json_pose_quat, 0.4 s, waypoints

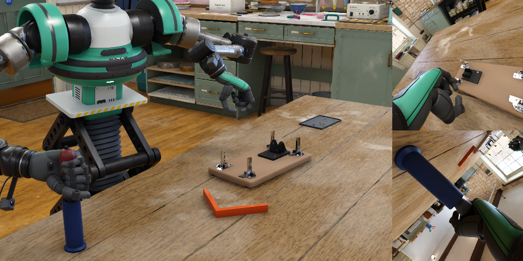R 630 -390 160, 100 0 -3, 0 99 -16, 0, tips 35 64 103, 20 38 68, 6 36 68, -9 31 66, -21 29 64. L 400 246 143, 7 -4 -100, -55 -83 -1, 4, tips 18 -33 106, 18 -61 108, 7 -43 74, -10 -40 66, -21 -39 59. Base. Camera 1527 -820 594, -74 60 -31, 63 78 -1
{"right": {"position": [0.630, -0.390, 0.160], "rotation": [0.693, -0.059, 0.716, -0.057], "gripper": 0.000, "thumb": [0.035, 0.064, 0.103], "index": [0.020, 0.038, 0.068], "middle": [0.006, 0.036, 0.068], "ring": [-0.009, 0.031, 0.066], "little": [-0.021, 0.029, 0.064]}, "left": {"position": [0.400, 0.246, 0.143], "rotation": [0.008, 0.956, -0.289, 0.038], "gripper": 0.004, "thumb": [0.018, -0.033, 0.106], "index": [0.018, -0.061, 0.108], "middle": [0.007, -0.043, 0.074], "ring": [-0.010, -0.040, 0.066], "little": [-0.021, -0.039, 0.059]}, "base": [0.000, 0.000, 0.000]}

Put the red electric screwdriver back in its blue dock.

{"right": {"position": [0.630, -0.390, 0.152], "rotation": [0.691, -0.059, 0.718, -0.057], "thumb": [0.034, 0.065, 0.102], "index": [0.021, 0.044, 0.057], "middle": [0.005, 0.043, 0.057], "ring": [-0.010, 0.040, 0.051], "little": [-0.021, 0.039, 0.047]}, "left": {"position": [0.400, 0.246, 0.144], "rotation": [0.008, 0.956, -0.290, 0.038], "index": [0.018, -0.062, 0.108], "middle": [0.006, -0.043, 0.074]}}
